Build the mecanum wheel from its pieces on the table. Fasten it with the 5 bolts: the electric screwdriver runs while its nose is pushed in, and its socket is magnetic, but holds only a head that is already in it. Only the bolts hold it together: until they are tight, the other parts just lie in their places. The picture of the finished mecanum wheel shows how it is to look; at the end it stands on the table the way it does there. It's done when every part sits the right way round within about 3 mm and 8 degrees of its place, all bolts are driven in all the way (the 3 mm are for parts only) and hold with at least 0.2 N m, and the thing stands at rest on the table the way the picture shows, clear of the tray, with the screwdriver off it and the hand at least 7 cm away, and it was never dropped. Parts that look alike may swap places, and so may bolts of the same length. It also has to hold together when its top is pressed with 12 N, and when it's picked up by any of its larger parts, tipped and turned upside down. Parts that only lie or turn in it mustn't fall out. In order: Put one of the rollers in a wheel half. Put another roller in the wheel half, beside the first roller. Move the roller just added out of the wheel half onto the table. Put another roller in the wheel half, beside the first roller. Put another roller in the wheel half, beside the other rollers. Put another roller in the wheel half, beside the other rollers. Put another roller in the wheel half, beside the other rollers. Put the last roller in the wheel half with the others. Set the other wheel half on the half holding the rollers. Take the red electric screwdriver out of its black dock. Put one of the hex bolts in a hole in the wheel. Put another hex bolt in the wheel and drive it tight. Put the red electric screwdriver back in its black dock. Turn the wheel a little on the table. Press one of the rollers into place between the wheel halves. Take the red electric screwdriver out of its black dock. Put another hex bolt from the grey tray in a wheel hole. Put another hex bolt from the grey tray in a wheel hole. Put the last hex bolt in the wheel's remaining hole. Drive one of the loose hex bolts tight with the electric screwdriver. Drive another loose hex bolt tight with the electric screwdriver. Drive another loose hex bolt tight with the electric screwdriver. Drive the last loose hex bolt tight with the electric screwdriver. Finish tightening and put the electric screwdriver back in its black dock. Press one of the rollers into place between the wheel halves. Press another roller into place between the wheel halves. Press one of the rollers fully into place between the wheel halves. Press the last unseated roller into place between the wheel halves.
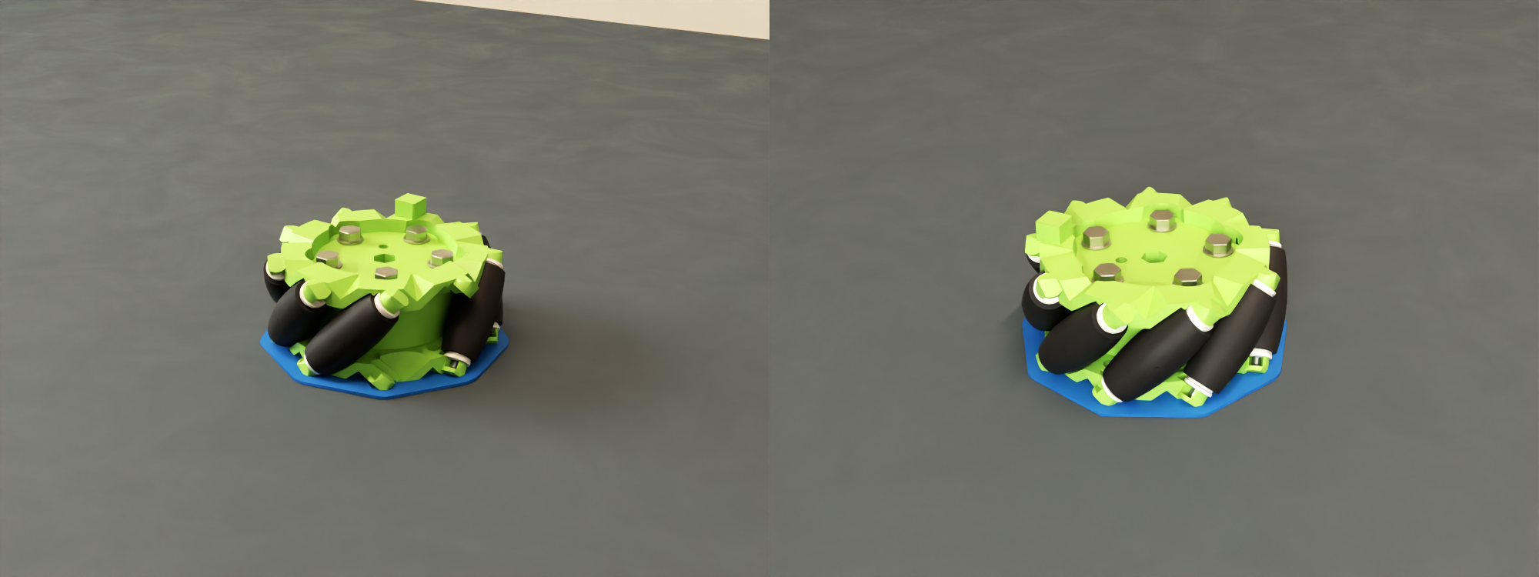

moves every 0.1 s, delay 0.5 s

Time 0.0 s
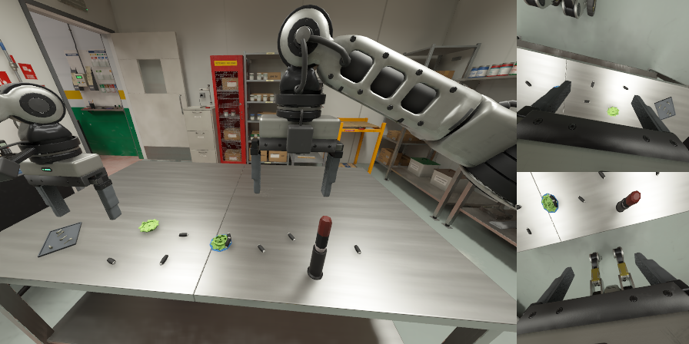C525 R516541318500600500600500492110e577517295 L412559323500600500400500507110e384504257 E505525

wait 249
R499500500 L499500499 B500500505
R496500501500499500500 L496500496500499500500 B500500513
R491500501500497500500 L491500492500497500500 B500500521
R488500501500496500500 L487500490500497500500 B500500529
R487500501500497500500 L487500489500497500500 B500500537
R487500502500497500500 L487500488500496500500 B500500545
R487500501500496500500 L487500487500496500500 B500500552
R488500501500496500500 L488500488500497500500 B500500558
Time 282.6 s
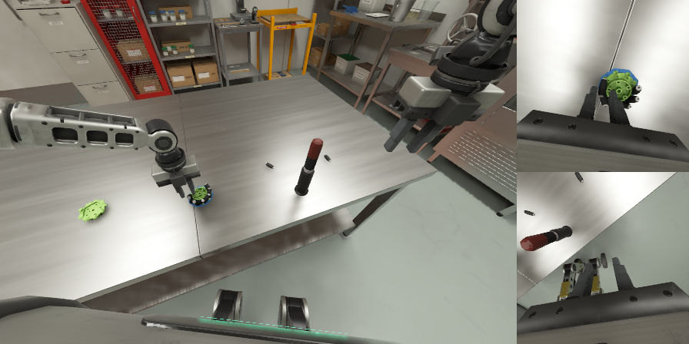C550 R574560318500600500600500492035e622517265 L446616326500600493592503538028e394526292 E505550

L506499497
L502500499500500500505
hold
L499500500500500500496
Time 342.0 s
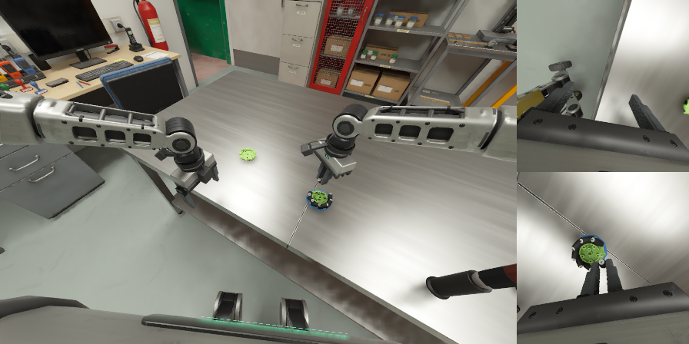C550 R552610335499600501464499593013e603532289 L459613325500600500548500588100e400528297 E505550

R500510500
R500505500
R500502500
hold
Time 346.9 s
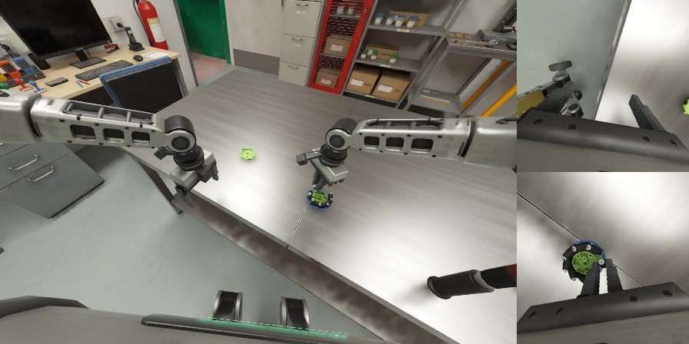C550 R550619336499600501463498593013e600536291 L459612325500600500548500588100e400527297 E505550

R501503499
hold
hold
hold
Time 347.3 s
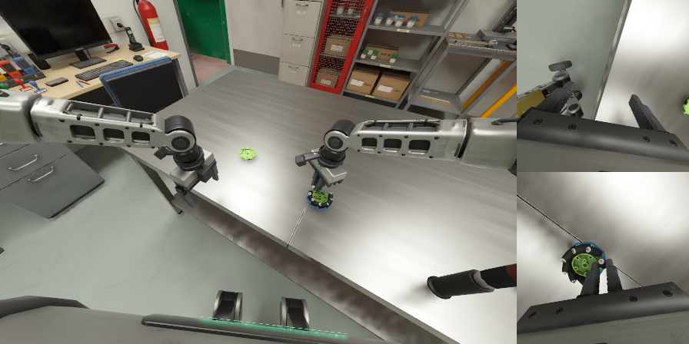C550 R550620336499600501463498593013e600536291 L459612325500600500548500588100e400527297 E505550

hold
hold
hold
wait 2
R500500500499500500500
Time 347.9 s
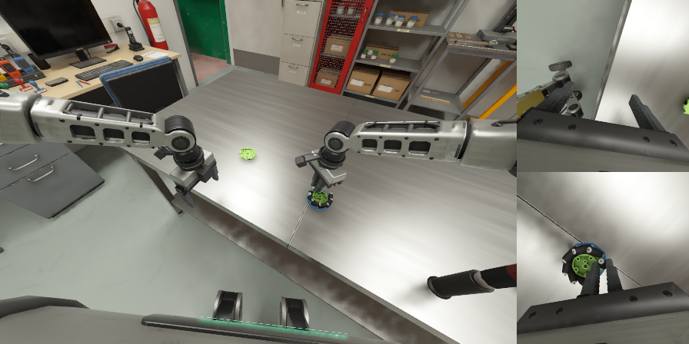C550 R550621335498600501463498593013e600537291 L459612325500600500548500588100e400527297 E505550

R500500500499500501500
R499501499499500503500
R499501499498500505500
R499501500498500505500
R499501500499500504500
hold
R500501500
R501502500500500499500
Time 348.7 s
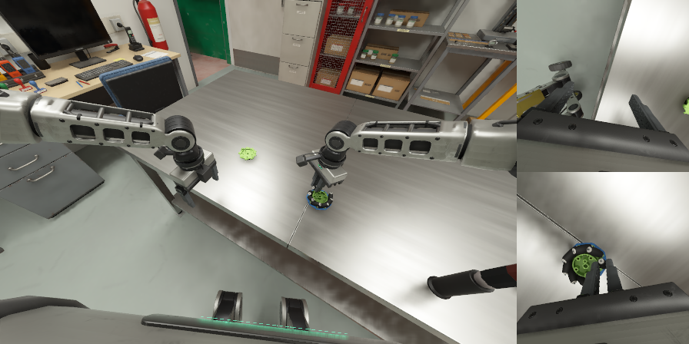C550 R550621335496600500463498593013e600537290 L459612325500600500548500588100e400527297 E505550

R501503500501500498500
R501504500501500497500
R501504500501500497500
hold
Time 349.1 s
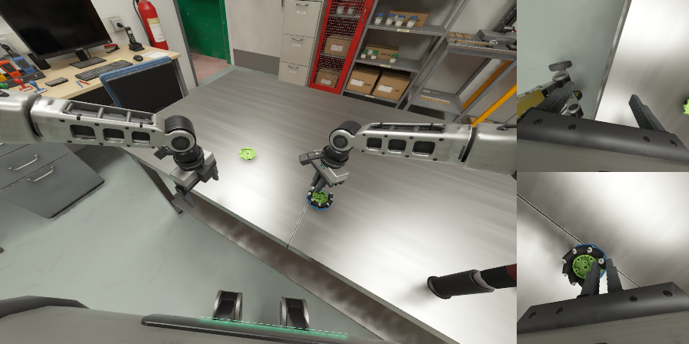C550 R550621335491600498463498593013e602538289 L459612325500600500548500588100e400527297 E505550

hold
hold
hold
hold
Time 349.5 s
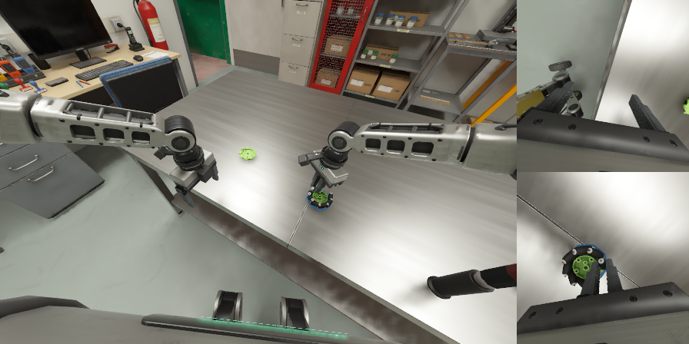C550 R549621335493600499463498593013e601538290 L459612325500600500548500588100e400527297 E505550

hold
hold
hold
R501502500
R501501500
hold
R501500500500500500515
R501500500500500500509
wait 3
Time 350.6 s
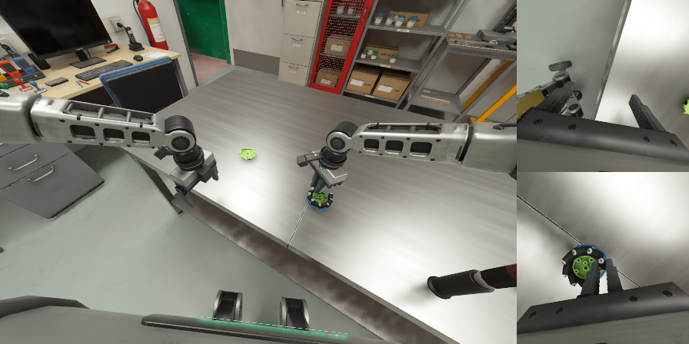C550 R549621335494600500463498593013e601538290 L459612325500600500548500588100e400527297 E505550

R500497500
R499492500
R499487499500500500505
R498485496500500499506
R496485491
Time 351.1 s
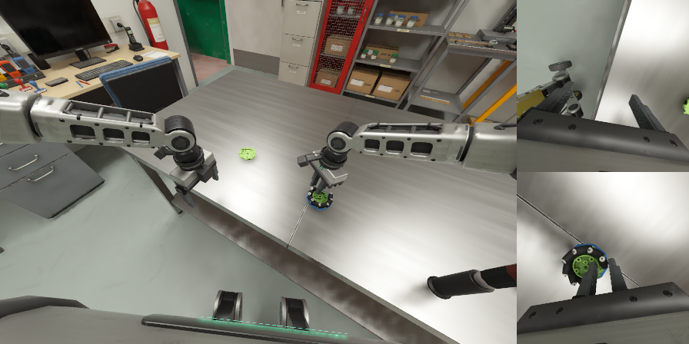C550 R550621335494600500463498593022e601538290 L459612325500600500548500588100e400527297 E505550

R493487486500500498504e502489500
R492490482500500497500 Le500499500
R492493480500500496500
R494495485
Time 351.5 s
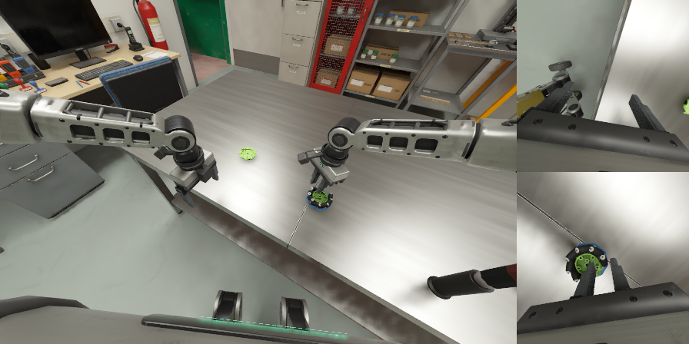C550 R549617335494600500463498593028e602536289 L459612325500600500548500588100e400527297 E505550

R496499490
hold
R500500499500500499505
R500500500
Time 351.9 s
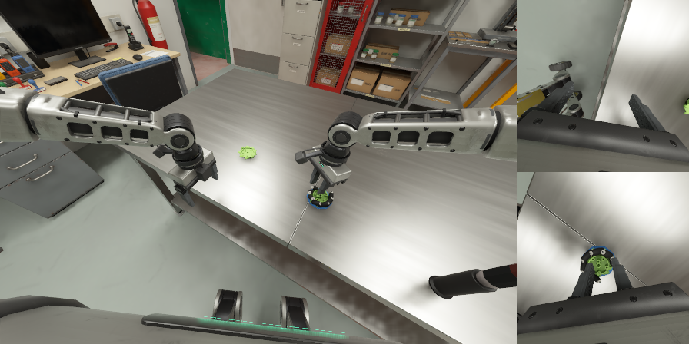C550 R547611328498600500463499593032e603531289 L459611325500600500548500588100e400527297 E505550

R499500500499500500497
hold
hold
hold
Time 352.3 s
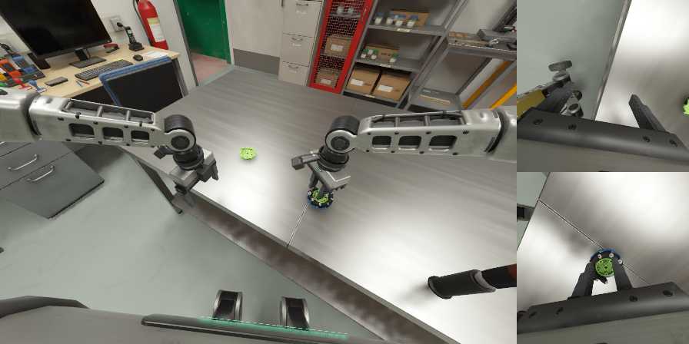C550 R545611325500600500463499593032e603530289 L459611325500600500548500588100e400527297 E505550

hold
hold
hold
hold
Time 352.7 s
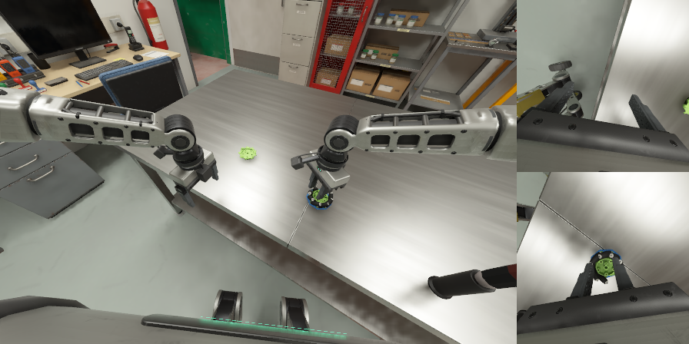C550 R545611325500600500463500593034e602530289 L459611325500600500548500588100e400527297 E505550

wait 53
R500500500500499500507
R501501500500497500500
R502502500500493500520
R505503499500485500500
R507504498500477500523
R508505498500473500500
R509506498500470500514
R508507499500472500500
R507509499500477500500
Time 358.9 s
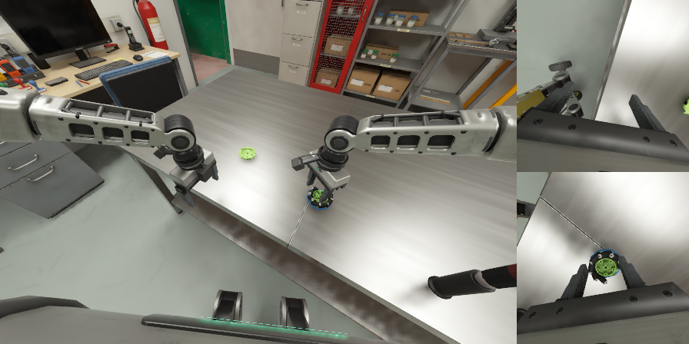C550 R545611325500600500459500591061e602530289 L459611325500600500548500588100e400527297 E505550

R505512499500485500500
R502514499500493500500
R500512499e497503502
R500509500501499500505
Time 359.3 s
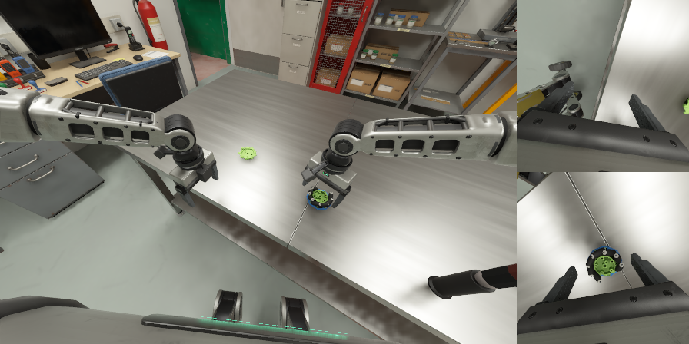C550 R549614324500600500424500565098e605532287 L459611325500600500548500588100e400527297 E505550

R501506499
R503504498500500500500
R504502498500501500497
R503502499
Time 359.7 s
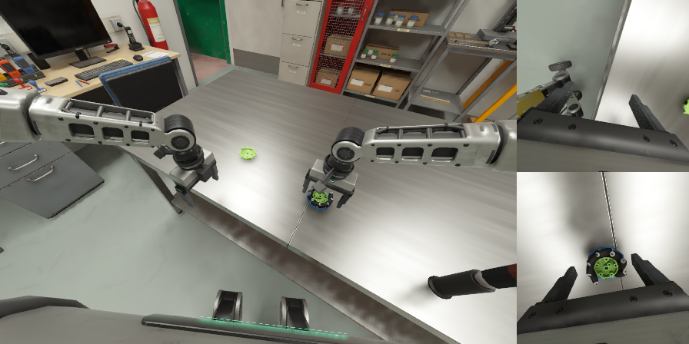C550 R551618324500600499413500549098e605534287 L459611325500600500548500588100e400527297 E505550

R503499501
R505495504
R505494504
R502497502
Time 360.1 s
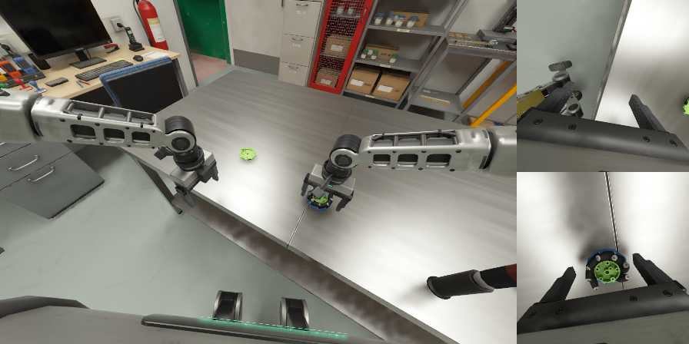C550 R551622323500600500413500549103e605535287 L459612325500600500548500588100e400527297 E505550

R500498502
R499497503
R497497504
R495498503
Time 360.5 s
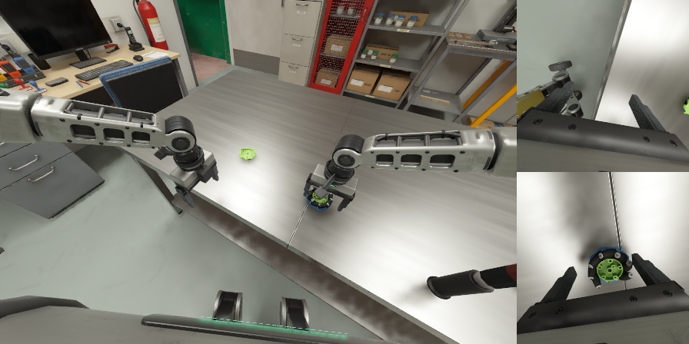C550 R553621324500600500413500549100e606534286 L459612325500600500548500588100e400527297 E505550

R496499502500496500500
R499500500500490500500
R502502498500481500500
R503503497500473500500
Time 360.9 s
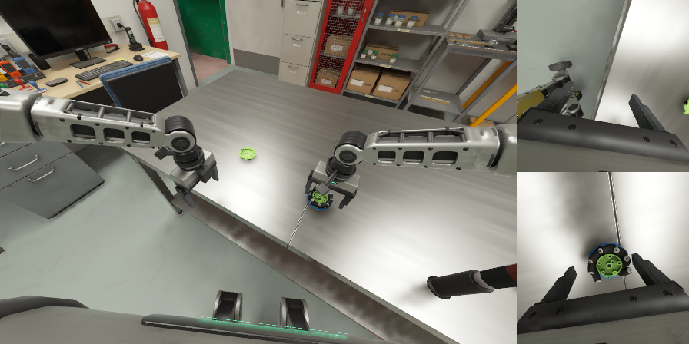C550 R553620325500600500413500549100e606534286 L459612325500600500548500588100e400527297 E505550

R504504496500468500500e502497499
R504504496500467500500
R503502497500472500500
R501501498500481500500
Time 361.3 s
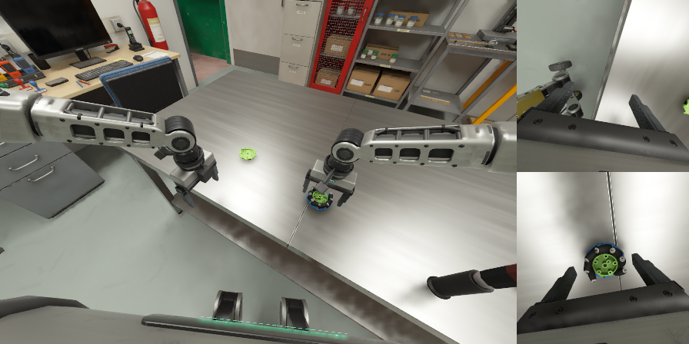C550 R552620325500600500410500543100e605534287 L459612325500600500548500588100e400527297 E505550

R502502499499490500500
R504503500499496500500
R504503500500499500500
R503502500
